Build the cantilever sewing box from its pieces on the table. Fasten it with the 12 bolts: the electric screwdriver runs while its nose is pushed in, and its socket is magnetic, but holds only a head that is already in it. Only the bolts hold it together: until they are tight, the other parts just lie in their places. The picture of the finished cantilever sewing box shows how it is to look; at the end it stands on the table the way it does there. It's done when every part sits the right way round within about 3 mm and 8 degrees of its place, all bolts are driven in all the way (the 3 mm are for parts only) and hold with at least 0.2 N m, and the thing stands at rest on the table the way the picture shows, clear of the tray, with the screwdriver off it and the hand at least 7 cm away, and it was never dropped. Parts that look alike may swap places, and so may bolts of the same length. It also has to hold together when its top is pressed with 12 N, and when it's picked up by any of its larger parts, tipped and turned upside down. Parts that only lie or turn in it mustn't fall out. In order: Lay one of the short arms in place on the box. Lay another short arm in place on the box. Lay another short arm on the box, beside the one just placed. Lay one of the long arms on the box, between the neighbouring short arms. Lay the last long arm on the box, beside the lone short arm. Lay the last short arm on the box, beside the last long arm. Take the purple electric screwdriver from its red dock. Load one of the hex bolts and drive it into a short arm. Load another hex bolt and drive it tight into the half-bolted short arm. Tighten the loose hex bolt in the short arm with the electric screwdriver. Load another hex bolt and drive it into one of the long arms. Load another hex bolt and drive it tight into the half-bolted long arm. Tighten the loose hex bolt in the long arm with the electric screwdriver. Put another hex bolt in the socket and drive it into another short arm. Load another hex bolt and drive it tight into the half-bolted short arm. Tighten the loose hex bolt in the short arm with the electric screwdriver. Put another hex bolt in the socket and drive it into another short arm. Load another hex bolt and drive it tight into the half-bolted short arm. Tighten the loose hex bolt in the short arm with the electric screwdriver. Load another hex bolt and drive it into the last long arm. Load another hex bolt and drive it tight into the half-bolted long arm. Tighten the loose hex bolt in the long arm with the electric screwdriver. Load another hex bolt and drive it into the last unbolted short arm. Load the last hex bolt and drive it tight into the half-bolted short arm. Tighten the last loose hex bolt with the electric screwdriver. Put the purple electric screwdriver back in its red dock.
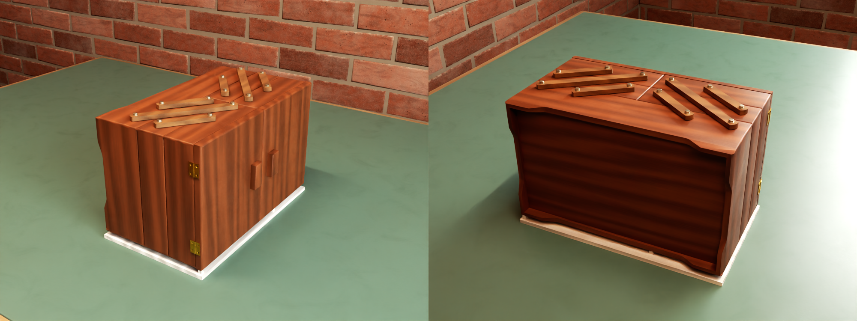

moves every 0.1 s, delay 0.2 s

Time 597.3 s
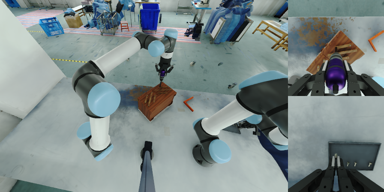C553 R704702321500600501403500523003 L537626401499600499599501485036

hold
hold
hold
L500504500
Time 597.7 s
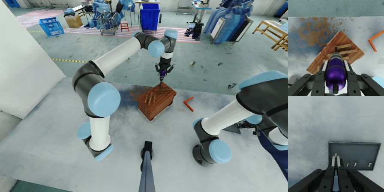C553 R704702321500600501403500523003 L537626401499600499599501485036

hold
hold
hold
hold
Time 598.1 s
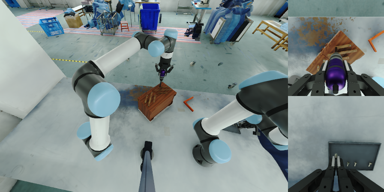C553 R704702321500600501403500523003 L537626401499600499599501485036

L500502501
L500500501
L500500501
L500500500
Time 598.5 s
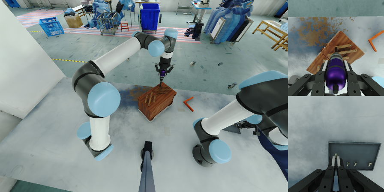C553 R704702321500600501403500523003 L537626401499600499599501485036

L500500500
hold
hold
hold
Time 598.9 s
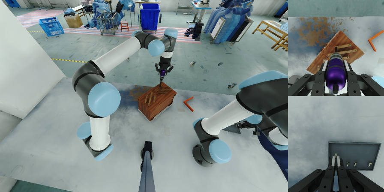C553 R704702321500600501403500523003 L537625401499600499599501485036

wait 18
R500499500
R497495501502502503500 L500498500
R493489502504504507500 L500495501
R486487504506506510500 L500494500
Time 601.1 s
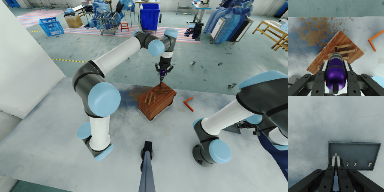C553 R704702321500600501403500523003 L537625401499600499599501485036

R478486506507508513500
R470486508506509515500 L500498500
R465485509505509515500
R463485510504509515500
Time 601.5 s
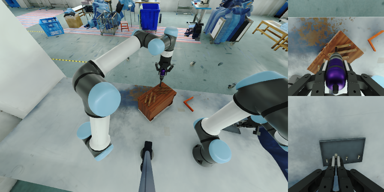C553 R700698322489599508405487529003 L537624401499600499599501485036

R463484511503510516500
R464485512501509516500
R464486512501509516500
R463487512500509516500
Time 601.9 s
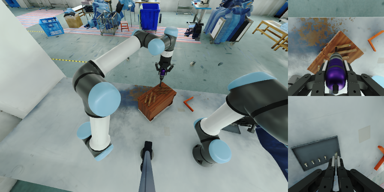C553 R682691327468593518417463541003 L537624401499600499599501485036

R461487512499509516500
R460487512498508516500
R462488511497508516500
R464488511496508516500
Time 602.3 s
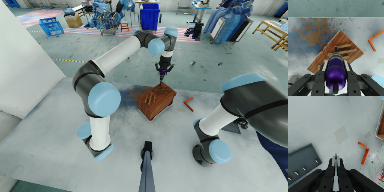C553 R666685332451584523433447552003 L537624401499600499599501485036

R463487512496508517500
R464488511495508516500
R464488510494508516500
R464487510493508515500
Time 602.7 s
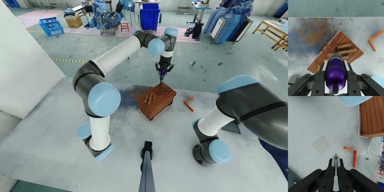C553 R650679337436573525453437562003 L537624401499600499599501485036

R463485510493508515500
R463485509493507515500
R464486508492507515500
R463487510491507515500
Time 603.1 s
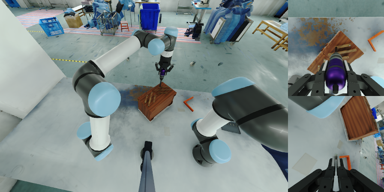C553 R635674342425560527475436573003 L537624401499600499599501485036

R465489511491506514500
R464488511490506514500
R463487511490506514500
R463488511490506513500
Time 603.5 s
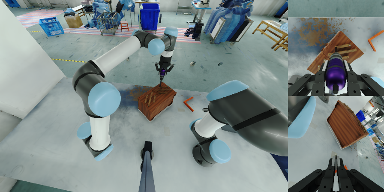C553 R619668346417548528495444582003 L537624401499600499599501485036

R463489510489506513500
R463489510489506513500
R462488511489505513500
R463489512488505512500
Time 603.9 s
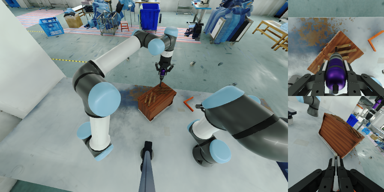C553 R603663351411536528512458590003 L537624401499600499599501485036

R465491513488505512500
R465492513487505512500
R466492512487505511500
R469493510489505510500
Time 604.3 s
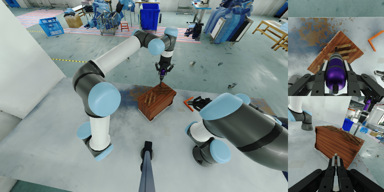C553 R587658356408525529524478595003 L537624401499600499599501485036

R472494509491504508500
R476497508495502505500
R480499506
R485500505
